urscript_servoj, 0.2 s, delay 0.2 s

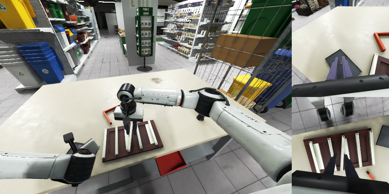R joints 76 17 -82 87 -103 92 -91, 467 -32 62, -1 2 -100, 35 94 2, 28. L joints 86 32 -122 125 -146 101 139, 451 234 47, 61 43 -67, 57 -82 -1, 13. Torso joints 318. Base. Head -16 38. Camera 153 -24 540, 76 -22 -61, -27 -96 0
servoj([1.3200, 0.2892, -1.4330, 1.5193, -1.7987, 1.6055, -1.5810]) # right
rq_move(198) # right
servoj([1.5038, 0.5591, -2.1227, 2.1865, -2.5551, 1.7663, 2.4181]) # left
rq_move(229) # left
set_torso([0.318])
set_base([0.000, 0.000, 0.0000])
set_head([-0.2779, 0.6622])

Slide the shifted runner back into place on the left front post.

servoj([1.3125, 0.2322, -1.4790, 1.4668, -1.8304, 1.6005, -1.6427]) # right
servoj([1.5039, 0.5599, -2.1230, 2.1873, -2.5559, 1.7656, 2.4183]) # left
set_base([0.000, 0.000, -0.0002])
